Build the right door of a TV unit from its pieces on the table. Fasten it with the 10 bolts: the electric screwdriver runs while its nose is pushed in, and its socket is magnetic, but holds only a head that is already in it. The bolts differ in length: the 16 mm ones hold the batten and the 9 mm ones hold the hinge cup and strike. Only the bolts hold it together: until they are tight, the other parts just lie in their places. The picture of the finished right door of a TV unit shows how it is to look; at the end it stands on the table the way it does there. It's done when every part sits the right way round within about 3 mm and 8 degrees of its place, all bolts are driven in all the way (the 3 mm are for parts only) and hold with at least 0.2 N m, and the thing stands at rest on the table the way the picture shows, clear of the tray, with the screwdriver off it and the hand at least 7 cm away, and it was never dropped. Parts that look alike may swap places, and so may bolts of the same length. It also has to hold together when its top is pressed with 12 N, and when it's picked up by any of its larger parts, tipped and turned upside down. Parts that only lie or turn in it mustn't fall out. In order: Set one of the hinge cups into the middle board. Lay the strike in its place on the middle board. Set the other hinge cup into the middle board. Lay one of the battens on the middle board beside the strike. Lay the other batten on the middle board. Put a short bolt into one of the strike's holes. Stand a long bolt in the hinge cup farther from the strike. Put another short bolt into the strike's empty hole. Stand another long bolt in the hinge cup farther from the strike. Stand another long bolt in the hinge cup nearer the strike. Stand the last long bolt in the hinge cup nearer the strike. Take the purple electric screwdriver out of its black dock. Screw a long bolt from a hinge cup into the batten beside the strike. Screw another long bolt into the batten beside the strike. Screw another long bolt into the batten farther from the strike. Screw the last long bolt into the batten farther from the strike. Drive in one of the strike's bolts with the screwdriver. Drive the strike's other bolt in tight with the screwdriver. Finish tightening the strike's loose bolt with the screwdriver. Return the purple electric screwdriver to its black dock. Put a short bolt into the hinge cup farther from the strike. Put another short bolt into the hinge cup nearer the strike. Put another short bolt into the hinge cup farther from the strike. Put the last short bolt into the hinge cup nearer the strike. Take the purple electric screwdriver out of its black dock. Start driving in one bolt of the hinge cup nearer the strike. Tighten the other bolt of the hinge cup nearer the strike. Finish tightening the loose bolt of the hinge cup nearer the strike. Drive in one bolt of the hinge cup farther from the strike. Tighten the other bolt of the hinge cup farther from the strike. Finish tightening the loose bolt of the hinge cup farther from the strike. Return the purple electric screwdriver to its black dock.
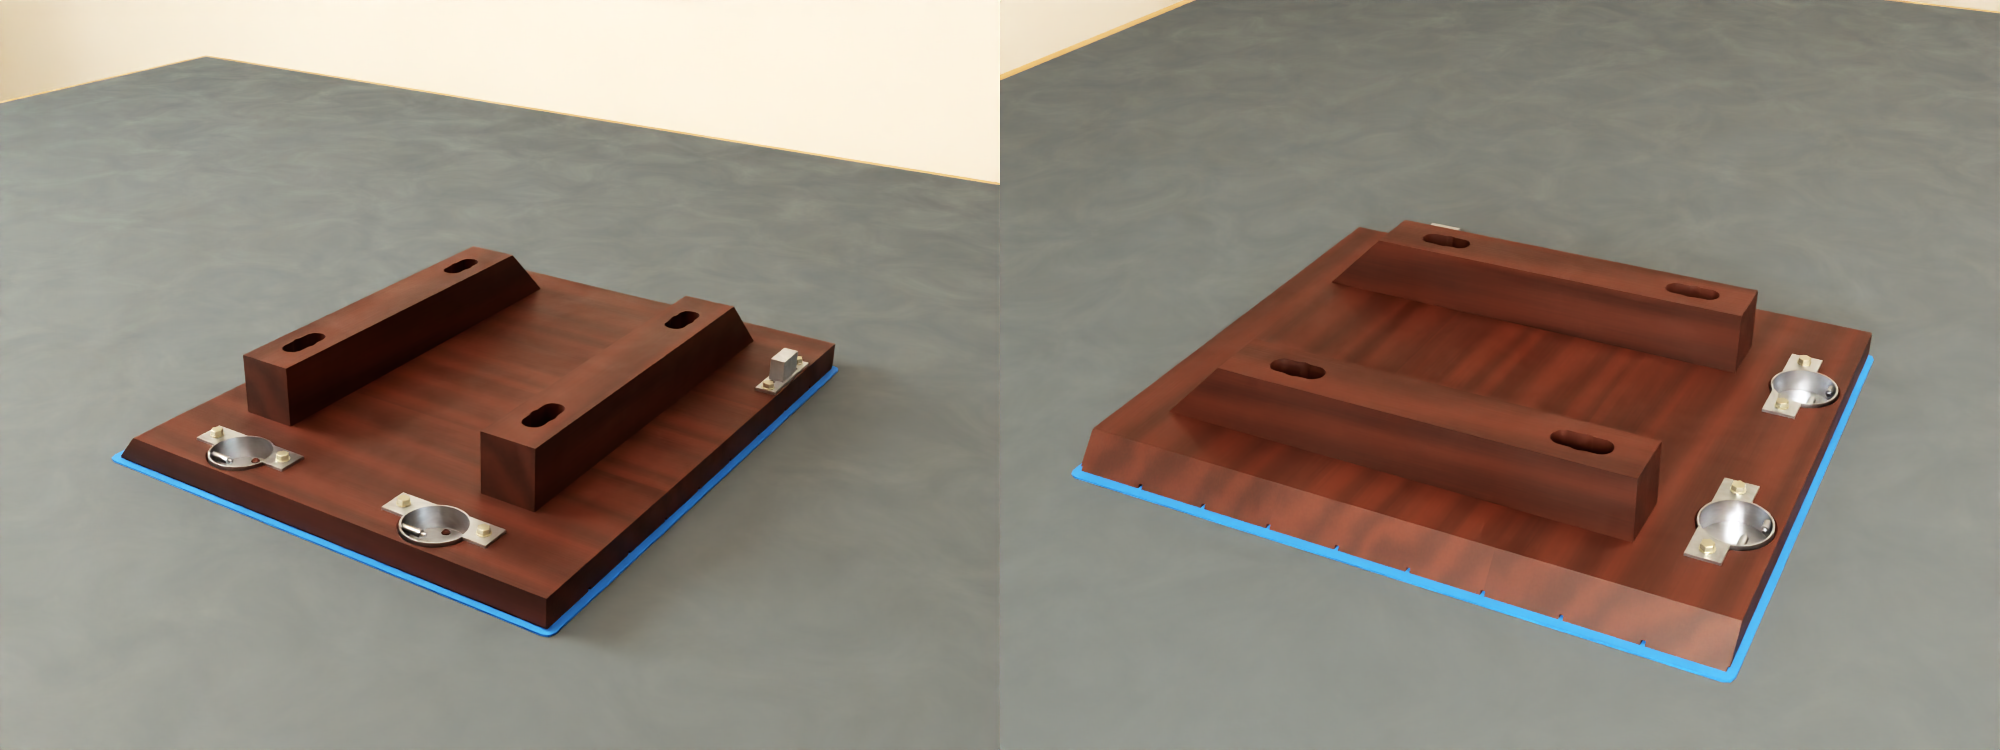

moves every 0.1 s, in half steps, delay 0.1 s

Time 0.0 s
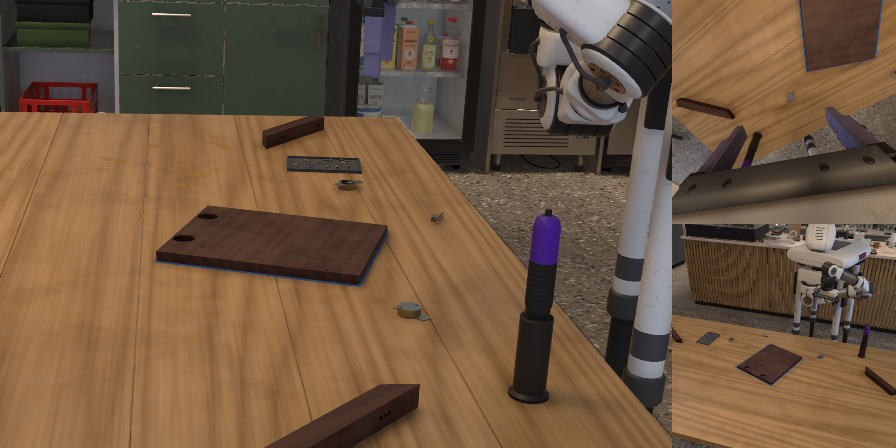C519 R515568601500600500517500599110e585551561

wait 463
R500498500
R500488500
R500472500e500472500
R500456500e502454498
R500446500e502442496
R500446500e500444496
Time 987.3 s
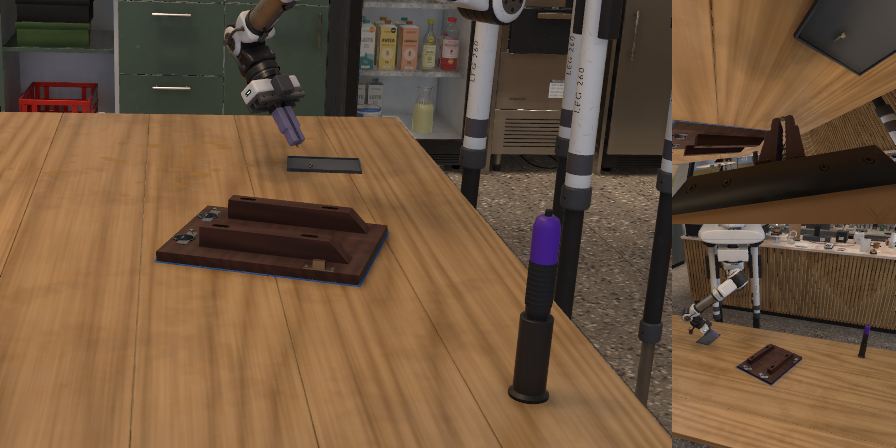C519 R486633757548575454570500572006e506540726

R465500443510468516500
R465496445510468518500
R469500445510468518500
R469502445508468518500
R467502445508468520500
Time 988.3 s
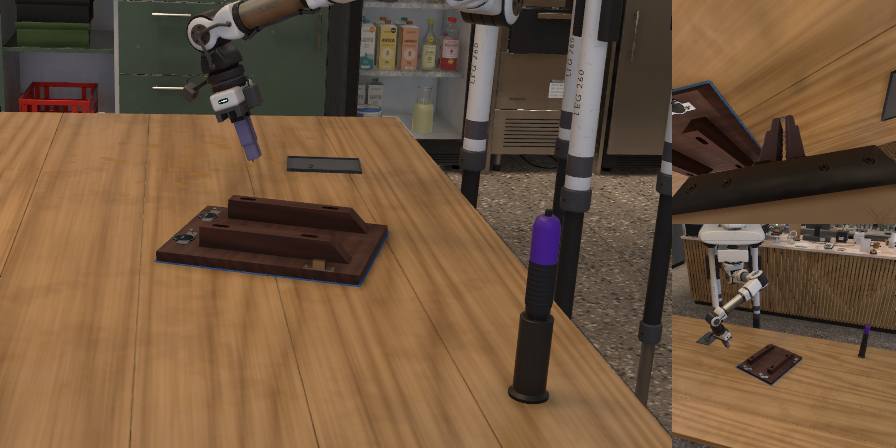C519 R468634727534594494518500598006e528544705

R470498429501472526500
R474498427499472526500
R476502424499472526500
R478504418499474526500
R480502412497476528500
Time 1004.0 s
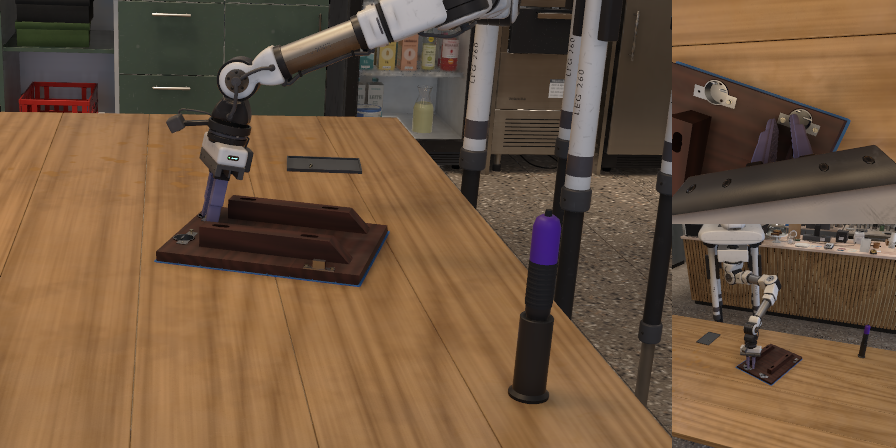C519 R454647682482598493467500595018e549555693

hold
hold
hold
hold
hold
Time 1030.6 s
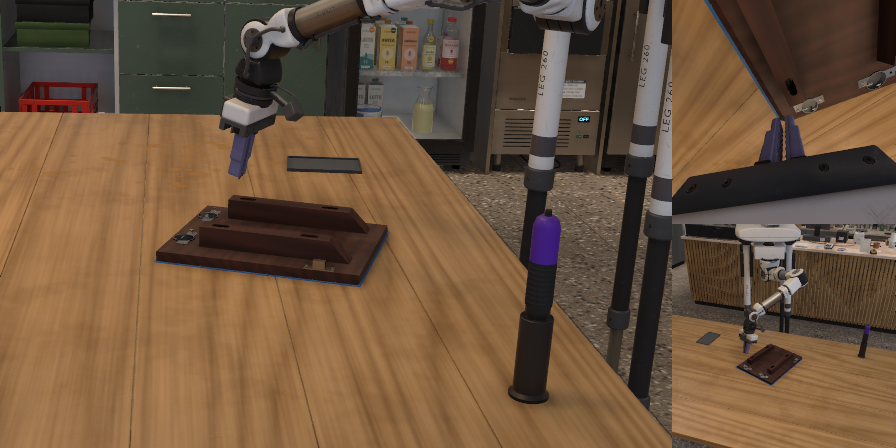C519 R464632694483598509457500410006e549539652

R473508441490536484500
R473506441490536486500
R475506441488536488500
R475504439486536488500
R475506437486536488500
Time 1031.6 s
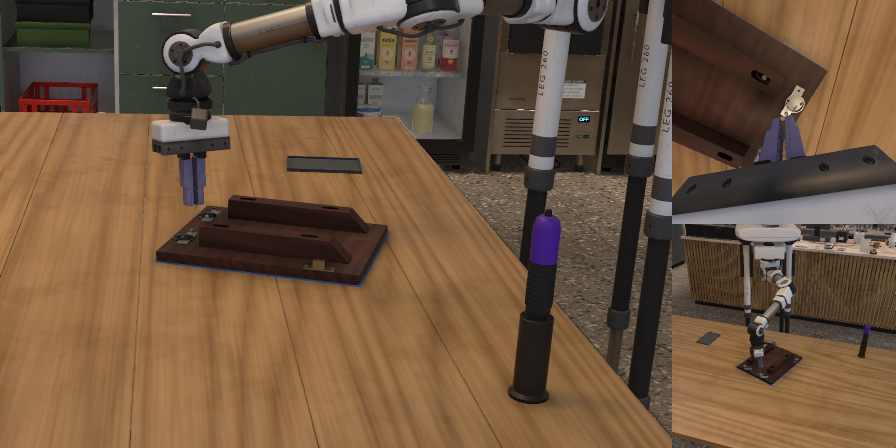C519 R450636662506599489411500454006e533552664

R489528470490518498500
R498526490494508500500
R502516498
hold
R500500500
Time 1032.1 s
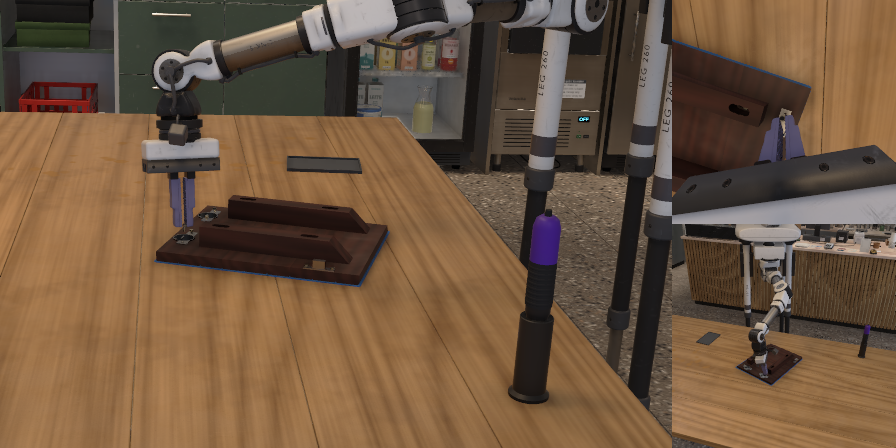C519 R448642654506598481405500468006e530557667

hold
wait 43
R500502500502500500500
R498506500504500500500
R498508498504500502500
R498510498504500502500
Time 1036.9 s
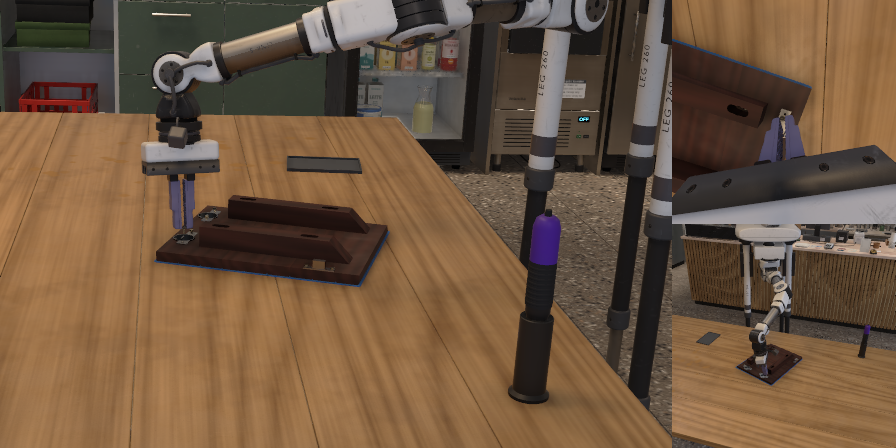C519 R448643654506598483405500467006e530557667

R498510500504500502500
R498510502504500502500
R498508500
R500506500
R500504500
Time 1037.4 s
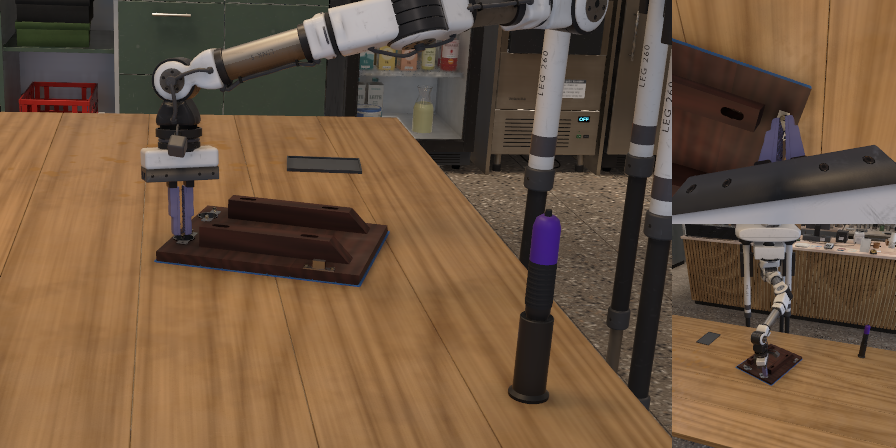C519 R447645654505599486405500467006e530559667

R502504500
hold
R500502500
hold
hold
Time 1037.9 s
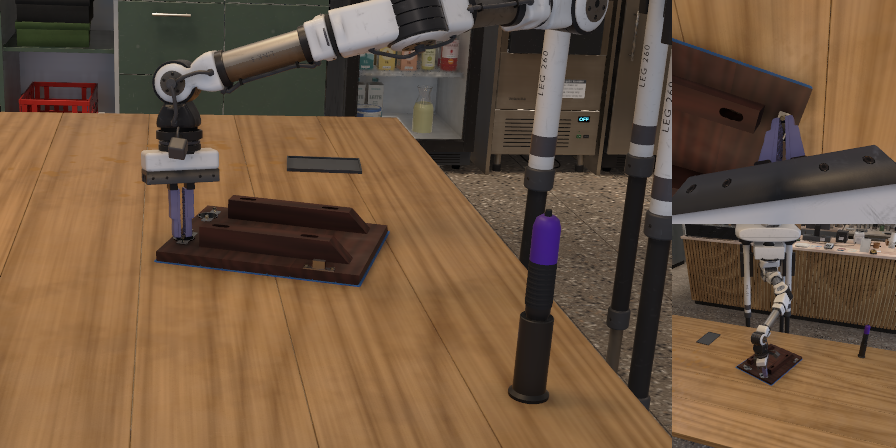C519 R447646654505599485405500467006e530560667

R500500498
R500502498
R500502500
hold
hold
R500502500
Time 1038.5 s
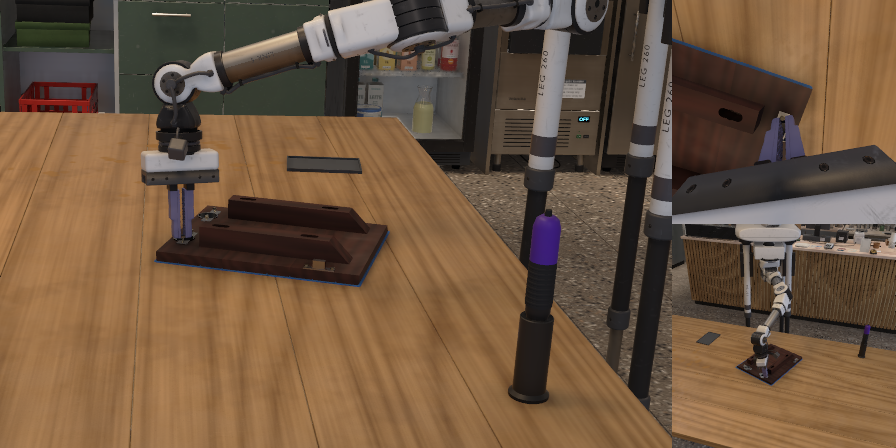C519 R447646654505599485405500467006e530560667

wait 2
R500502500
hold
R500502500
R500502500
hold
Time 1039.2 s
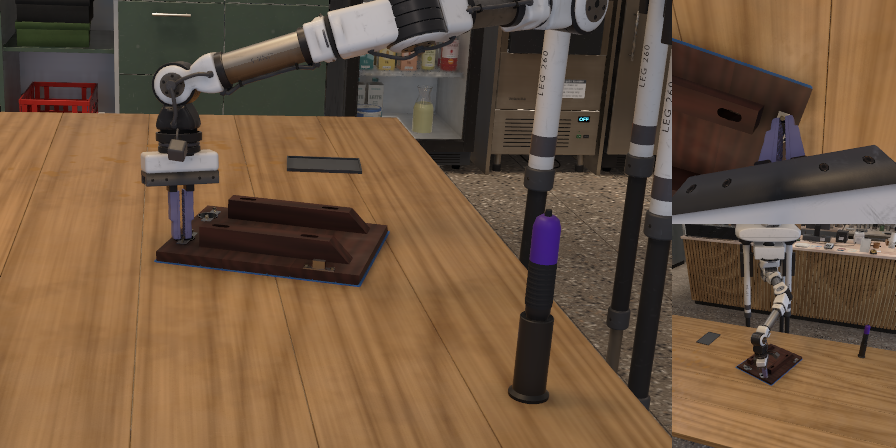C519 R447646654505599486405500467006e530560667

R500502500
R500504500
R500504502
hold
hold
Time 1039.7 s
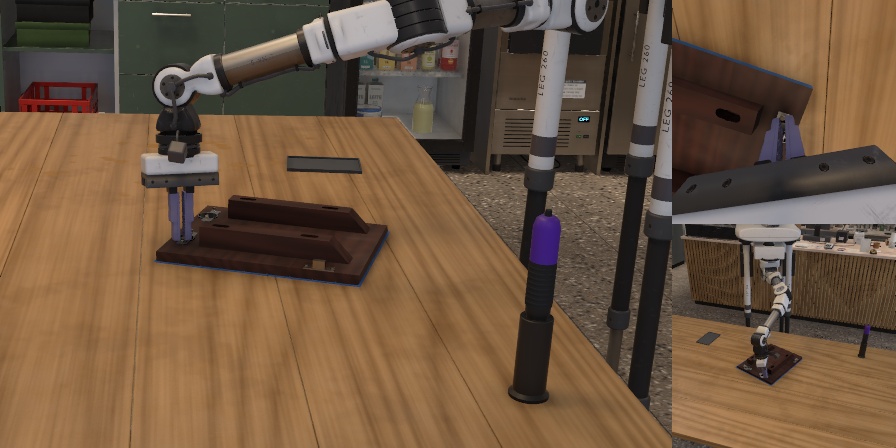C519 R447647654505599485405500467006e530561667

R500502500
hold
hold
hold
hold
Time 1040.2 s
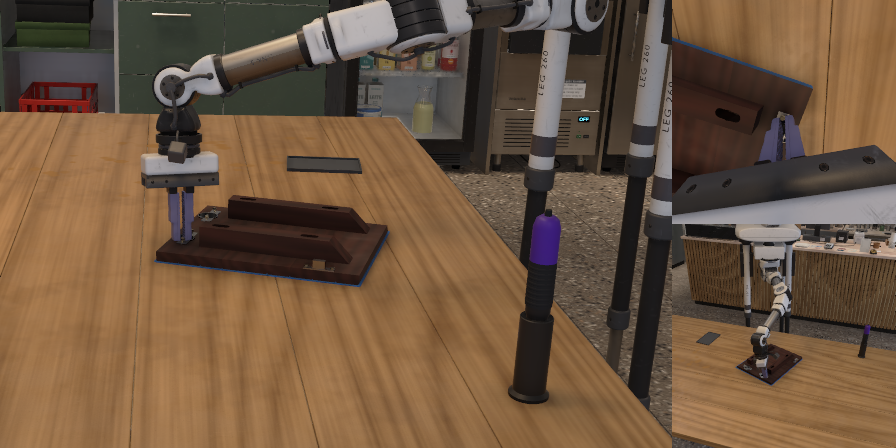C519 R447647654505599485405500467006e530561668

hold
R500502500502500500515
R500502500502500500512
hold
hold
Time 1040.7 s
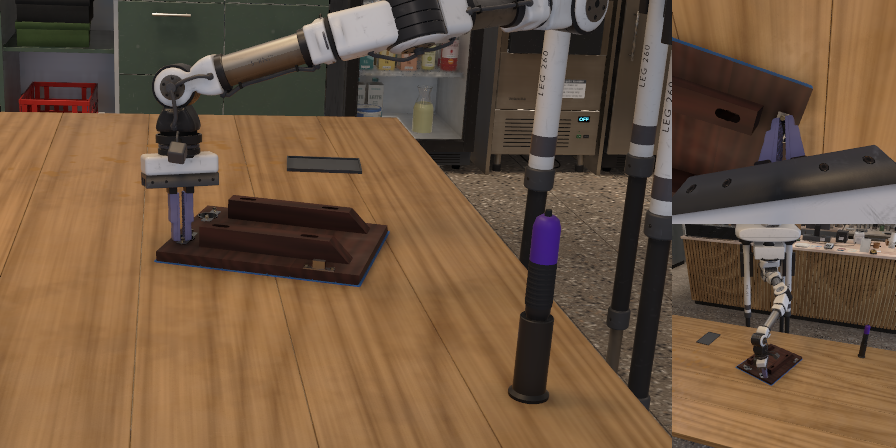C519 R447647654505599486405500467006e530561667

R500502500
hold
hold
hold
hold
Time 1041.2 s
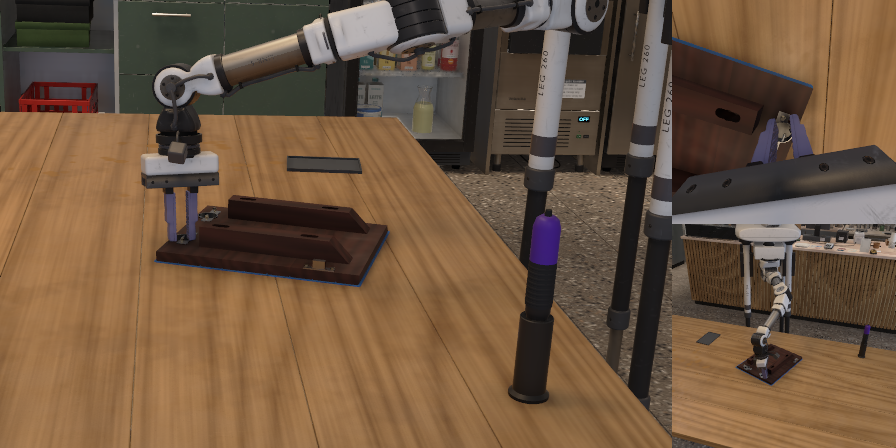C519 R447647654505599486405500467018e530561667

hold
hold
hold
hold
hold
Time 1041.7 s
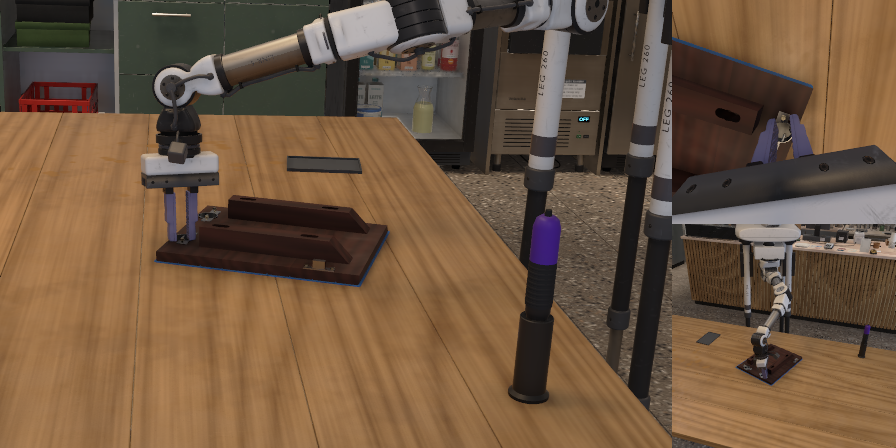C519 R447647654505599486405500467018e530561667

hold
hold
hold
hold
hold
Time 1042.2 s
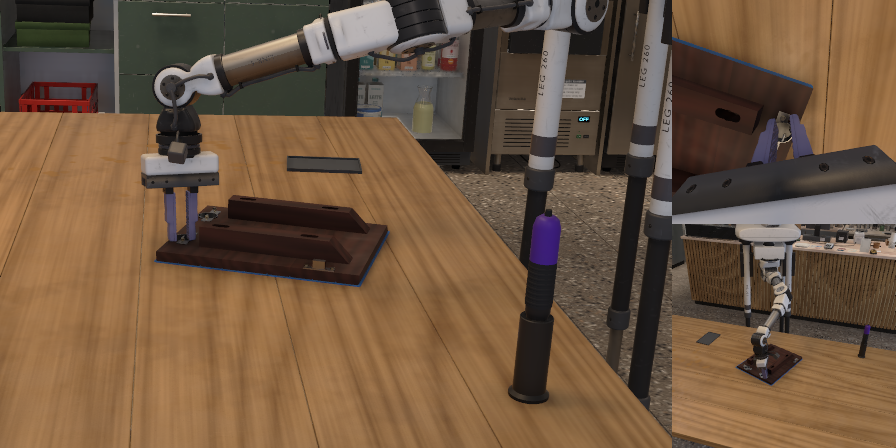C519 R447647654505599486405500467018e530561667

hold
hold
hold
hold
hold
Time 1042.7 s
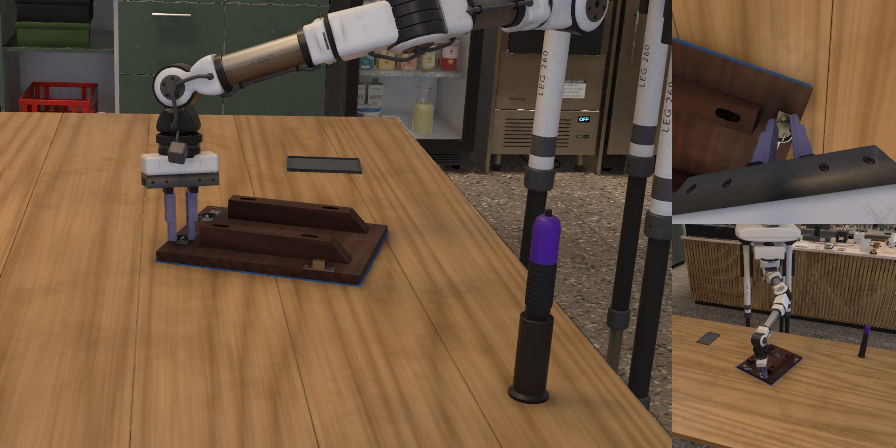C519 R447647654505599486405500467018e530561667

hold
hold
hold
hold
hold
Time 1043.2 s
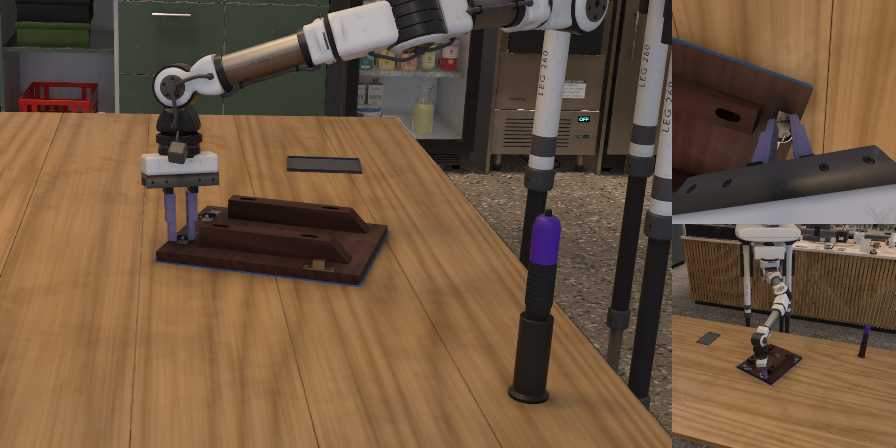C519 R447647654505599486405500467018e530561667

hold
hold
hold
hold
hold
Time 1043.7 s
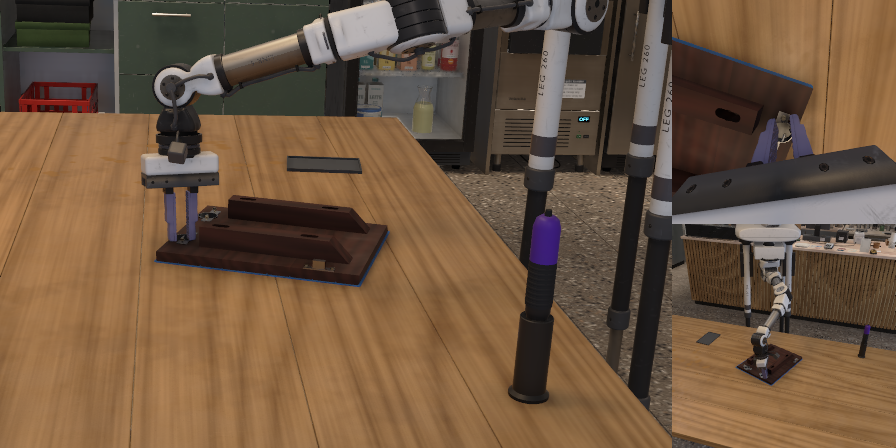C519 R447647654505599486405500467018e530561667

hold
hold
hold
hold
hold
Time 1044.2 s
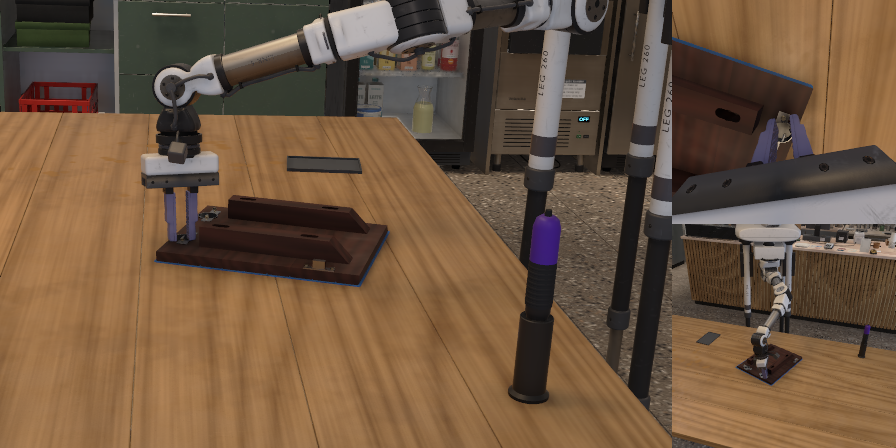C519 R447647654505599486405500467018e530561667

hold
hold
hold
hold
hold
